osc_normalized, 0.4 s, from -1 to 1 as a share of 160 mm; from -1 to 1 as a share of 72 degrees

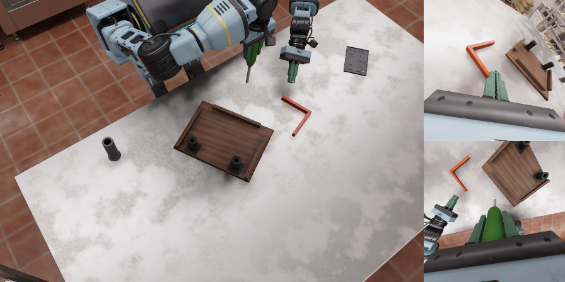R 421 52 1097, -1 0 -100, -1 -100 0, 34. L 452 258 845, 60 -62 -51, -51 -79 35, 2. Base. Camera 986 -524 1961, -39 29 -88, 59 81 1

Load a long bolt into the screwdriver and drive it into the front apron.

[0.006, 0.002, -0.018, 0.000, 0.000, 0.000, 1.00, -0.066, -0.546, 0.056, -0.069, -0.211, -0.195, 1.00, 0.000, 0.000, 0.000]
